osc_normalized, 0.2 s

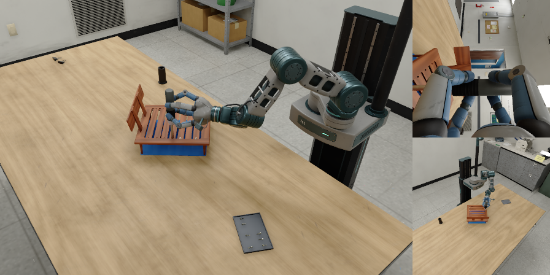R 605 -320 982, 57 -82 1, -59 -40 71, 42, tips 0 -31 156, 32 0 156, 0 30 156, -30 0 156. Base. Camera 1289 658 1746, -52 -60 -61, -75 66 0

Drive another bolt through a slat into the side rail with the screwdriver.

[0.001, -0.006, -0.002, 0.000, 0.000, 0.000, 0.66, 0.000, 0.000, 0.000, 0.000, 0.000, 0.000, 0.000, 0.000, 0.000, 0.000, 0.000, 0.000, 0.000, 0.000, 0.000]
